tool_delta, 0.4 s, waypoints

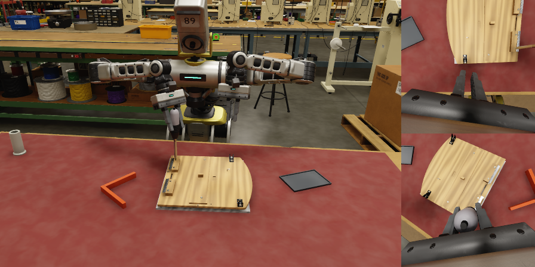R -85 457 1046, 26 90 -34, -80 0 -60, 33. L 116 448 1107, -6 98 -20, -95 0 31, 14. Base. Camera 628, 0 42 91, 100 0 0

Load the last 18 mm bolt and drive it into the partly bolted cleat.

R492500515501500501491 L500500500 B500500500
